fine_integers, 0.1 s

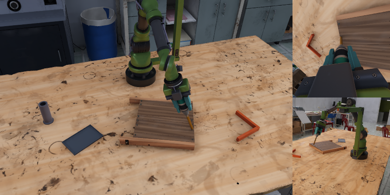R 459 47 157, 14 33 -93, -37 -85 -36, 35. Camera 1163 -335 857, -74 23 -64, 30 95 0
45892,4673,15692,-27173,5671,-999,3542

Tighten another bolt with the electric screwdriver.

46454,5700,17073,-28243,5922,-641,68
